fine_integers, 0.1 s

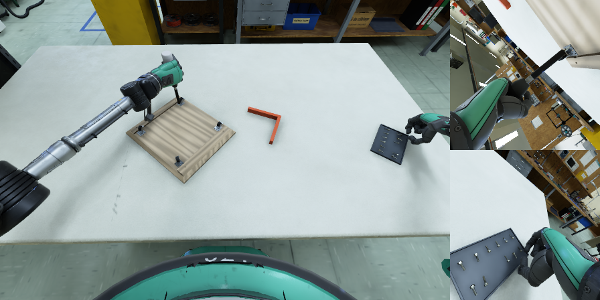R 516 -642 26, 8 -1 -100, 98 -16 8, 2, tips 18 35 107, 18 59 108, 6 43 74, -10 40 66, -22 39 60. L 727 197 163, 96 27 -6, -26 96 15, 0, tips 35 -63 103, 20 -37 69, 6 -36 69, -9 -31 65, -21 -30 63. Base. Head 0 52. Camera 112 0 562, 54 0 -84, 0 -100 0
51597,-64165,2580,23459,19952,761,169,1766,3466,10651,1839,5941,10810,634,4331,7396,-974,3992,6609,-2161,3937,5971,72746,19701,16308,-1012,16413,3210,0,3489,-6325,10271,1991,-3714,6906,567,-3592,6896,-928,-3143,6461,-2126,-3009,6269,0,0,0,12,9076

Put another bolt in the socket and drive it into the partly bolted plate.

51581,-64175,2579,23459,19950,762,162,1774,3473,10651,1835,5951,10807,632,4331,7405,-976,3984,6608,-2152,3938,5979,72809,19618,16342,-1014,16455,3195,0,3452,-6557,10226,2177,-4514,5509,554,-4291,5697,-1028,-4144,5361,-2141,-3994,4954,1,-15,1,27,9076
